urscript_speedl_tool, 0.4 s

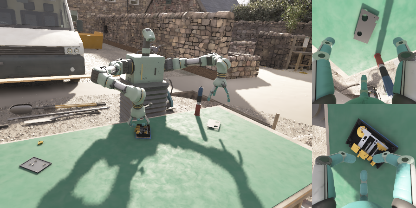R -69 576 1162, 4 93 37, 13 36 -92, 44, tips 0 -30 132, 27 15 133, -26 15 133. L 475 450 1410, 0 100 1, -86 0 -50, 142, tips 0 82 147, 71 -41 147, -71 -41 147. Base. Camera 650, 2 35 94, 100 -7 0

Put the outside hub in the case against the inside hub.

speedl(in_tool([0.004, -0.011, -0.029, 0.00, 0.00, 0.00]), a=5) # right
rq_move(176) # right
set_thumb([0.000, 0.000, 0.000]) # right
set_index([0.000, 0.000, 0.000]) # right
set_middle([0.000, 0.000, 0.000]) # right
speedl(in_tool([0.000, 0.000, 0.000, 0.00, 0.00, 0.00]), a=5) # left
rq_move(0) # left
set_thumb([0.000, 0.000, 0.000]) # left
set_index([0.000, 0.000, 0.000]) # left
set_middle([0.000, 0.000, 0.000]) # left
set_base([0.000, 0.000, 0.000])
